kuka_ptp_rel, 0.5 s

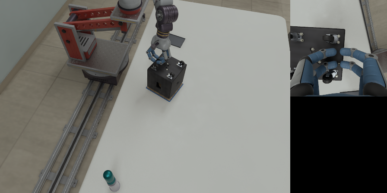R joints 55 33 93 -15 46 151, 625 -540 177, -7 -23 -97, -96 28 0, 7, tips 18 -12 131, 18 11 131, -18 11 130, -18 -11 131. Torso joints 355. Base. Camera 761 -1283 1001, -14 52 -84, 97 26 0

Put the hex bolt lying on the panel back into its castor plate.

PTP_REL {A1 -0.04, A2 -0.02, A3 -0.02, A4 0.00, A5 0.03, A6 0.06}
GRIP(0.0)
SET_thumb({thumb_x 0.0, thumb_y 6.1, thumb_z 0.1})
SET_index({index_x 0.0, index_y -5.3, index_z -0.1})
SET_middle({middle_x 0.0, middle_y -5.0, middle_z -0.2})
SET_ring({ring_x 0.0, ring_y 4.4, ring_z -0.1})
